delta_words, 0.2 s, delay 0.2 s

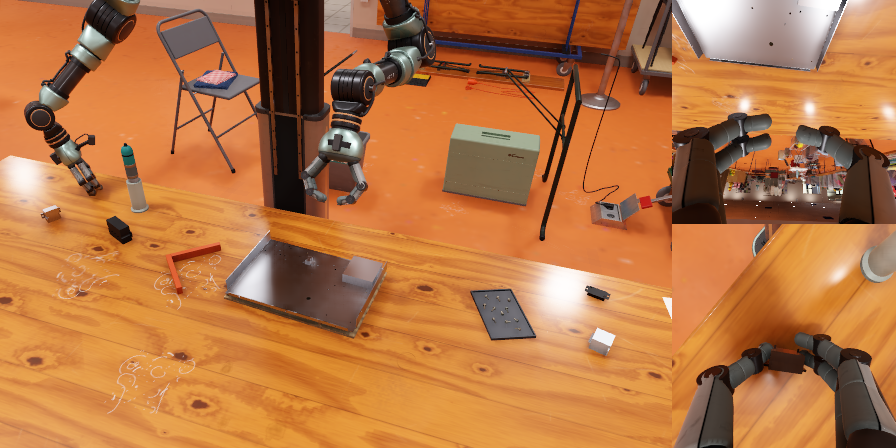R -684 802 1342, 38 92 5, 38 -10 -92, 24, tips 0 -20 145, 12 20 146, -12 23 147. L -3 576 904, -18 82 -54, 95 0 -32, 24, tips 0 21 130, 12 -20 131, -12 -20 131. Base. Camera 827, 1 57 82, 100 -2 0

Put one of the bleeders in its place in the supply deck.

R right 0 close 18t500508498i500495499m500490497 Lt500500500i500500500m500500500 B500500500
